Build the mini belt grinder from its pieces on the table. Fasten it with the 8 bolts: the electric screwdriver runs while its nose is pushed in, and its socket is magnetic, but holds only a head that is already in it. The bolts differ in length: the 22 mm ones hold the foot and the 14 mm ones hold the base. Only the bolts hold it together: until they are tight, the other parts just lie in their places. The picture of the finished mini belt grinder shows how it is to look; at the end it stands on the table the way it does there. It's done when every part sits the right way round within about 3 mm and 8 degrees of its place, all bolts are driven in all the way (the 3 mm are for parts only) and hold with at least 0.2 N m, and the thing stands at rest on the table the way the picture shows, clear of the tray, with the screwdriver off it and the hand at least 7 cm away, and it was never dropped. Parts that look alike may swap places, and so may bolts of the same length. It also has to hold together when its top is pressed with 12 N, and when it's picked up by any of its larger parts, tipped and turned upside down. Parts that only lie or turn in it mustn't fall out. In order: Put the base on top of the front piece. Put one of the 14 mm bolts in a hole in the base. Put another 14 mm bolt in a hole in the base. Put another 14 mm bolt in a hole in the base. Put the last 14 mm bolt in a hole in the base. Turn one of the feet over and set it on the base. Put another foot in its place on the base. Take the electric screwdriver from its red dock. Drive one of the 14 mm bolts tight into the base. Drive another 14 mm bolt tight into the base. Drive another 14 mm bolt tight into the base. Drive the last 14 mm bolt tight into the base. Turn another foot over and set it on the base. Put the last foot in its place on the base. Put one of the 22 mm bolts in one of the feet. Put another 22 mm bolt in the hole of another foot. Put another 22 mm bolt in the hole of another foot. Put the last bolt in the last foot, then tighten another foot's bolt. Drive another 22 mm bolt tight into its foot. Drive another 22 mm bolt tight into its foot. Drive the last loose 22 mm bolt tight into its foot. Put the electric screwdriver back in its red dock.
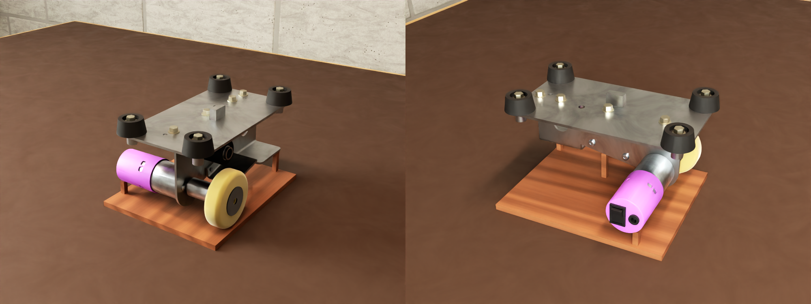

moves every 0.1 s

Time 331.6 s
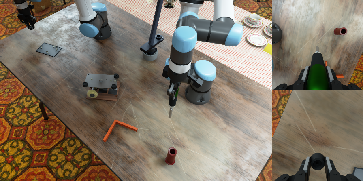C551 R319751598499600500597501475027 L541689397500600500453500412031

R533476466
R534479464
R535483464
R536485463
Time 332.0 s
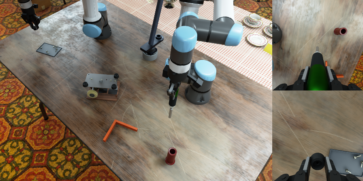C551 R334742583499600500597501475027 L541689397500600500453500412031

R536486462
R536487462
R537489461
R537490461499500498500
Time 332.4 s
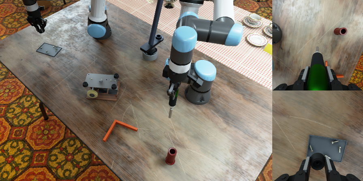C551 R350736566499600501597501475027 L541689397500600500453500412031

R538491461
R539493462
R539494461
R539495461
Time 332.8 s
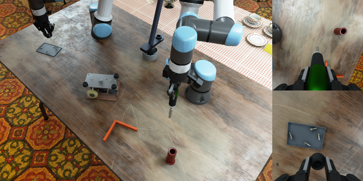C551 R366732549500600501597500475027 L541689397500600500453500412031

R538496462
R537496461
R538496460
R538497461498499498500
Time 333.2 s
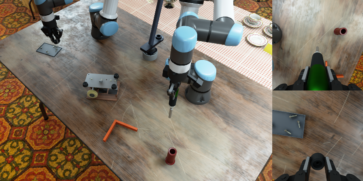C551 R383730532500600501597500475027 L541689397500600500453500412031

R538497461
R539497460
R539498460
R538500460
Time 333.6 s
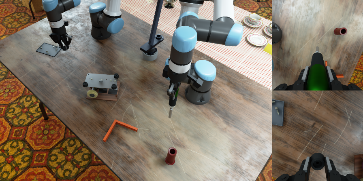C551 R399729515501600500597499476027 L541689397500600500453500412031

R538501460
R539503460
R539504460499500498500
R538505461
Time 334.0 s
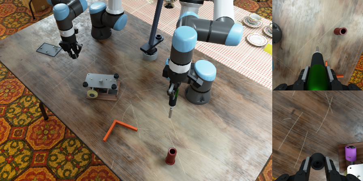C551 R416730498501600501597499476027 L541689397500600500453500412031

R537506462
R535509464
R533513467
R524516475
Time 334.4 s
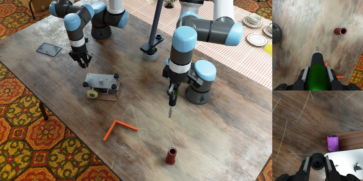C551 R431734482501600501597499476027 L541689397500600500453500412031

R514519485
R506517492
R503513497
R501507500
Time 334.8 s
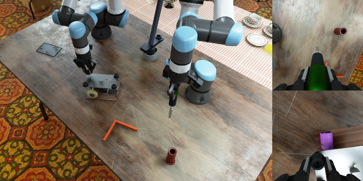C551 R435740478502600500597498476027 L541689397500600500453500412031

hold
hold
hold
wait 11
R500503500
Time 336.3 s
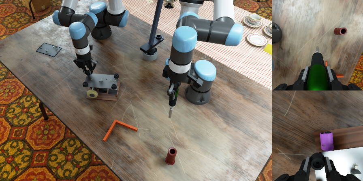C551 R435741478502600500597498476027 L541689397500600500453500412031

R500505500
R500505500
R500503500
R500502500
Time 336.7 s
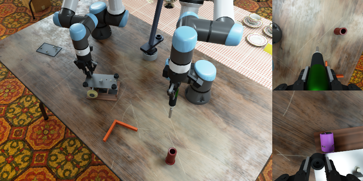C551 R435743478502600500597498476027 L541689397500600500453500412031

R500502500
hold
hold
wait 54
R500501500500500500514
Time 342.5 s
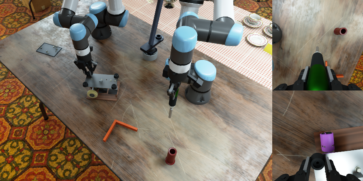C551 R435743478502600500597498476027 L541689397500600500453500412031

R500501500500500500510
hold
hold
hold
R500496500
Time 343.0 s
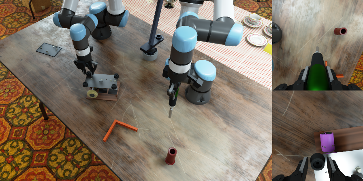C551 R435743478502600500597498476037 L541689397500600500453500412031

R500490500
R497483503
R493477508500500500496
R486478517
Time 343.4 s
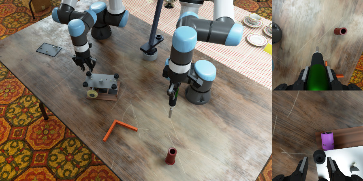C551 R434737480502600500597498476036 L541689397500600501453500412031

R477482527
R471488534501499500500
R468492537501499500497
R467496539501499500500
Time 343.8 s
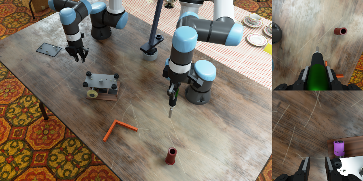C551 R422731494502600499597498477030 L541689397500600501453500412031

R466498540501498501500
R466501539
R467503539501499501496
R467504539501498501500
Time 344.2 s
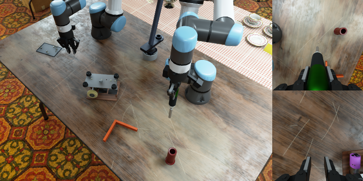C551 R408731511502600499598498479026 L541689397500600501453500412031

R467506539
R467508539501499501500
R466510540501498501497
R466511539
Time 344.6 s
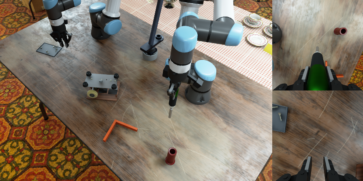C551 R393734529502600499598498482023 L541689397500600500453500412031

R466513539501499501500
R468516538501499501500
R469520538502498501496
R470524536
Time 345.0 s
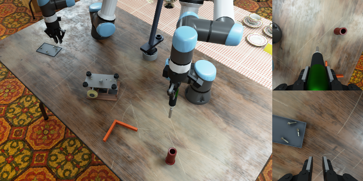C551 R379741545502600499599498484019 L541689397500600500453500412031

R472528534501499501500
R475531528
R480534522501499501500
R488531514
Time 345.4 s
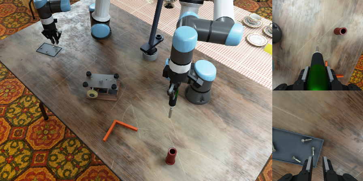C551 R369754558503600499599497485019 L541689397500600500453500412031

R494525507
R498519503
R499513501
R500507500
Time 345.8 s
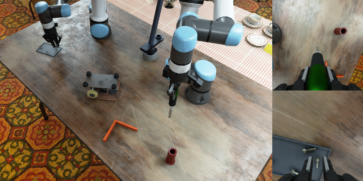C551 R367763560502600500599498486019 L541689397500600500453500412031

hold
hold
hold
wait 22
R500503500
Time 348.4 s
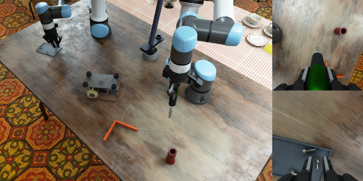C551 R367763560502600500599498486019 L541689397500600500453500412031

R500506500
R500507500
R501506500
R501505500
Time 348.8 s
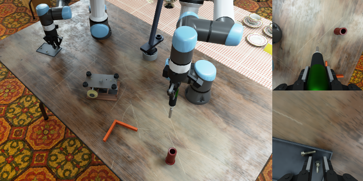C551 R367766560502600500599498486019 L541689397500600500453500412031

R500504500
R500503500
R500502500
R500502500500500500481
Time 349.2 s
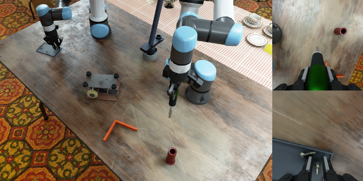C551 R367767560502600500599498486019 L541689397500600500453500412031

hold
hold
hold
hold
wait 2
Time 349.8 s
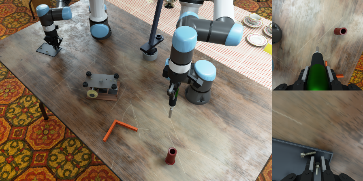C551 R367767560502600500599498486011 L541689397500600500453500412031

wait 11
R500501500
R500496500
R501488500
R504476497
R508468493501500500500
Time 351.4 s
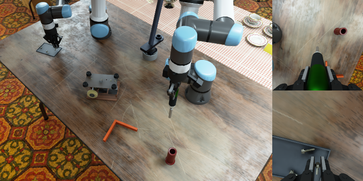C551 R368762559501600500599499486011 L541689397500600500453500412031

R515464485503501498500
R524463478505502496500
R530465472508502494500
R533470469510503493500
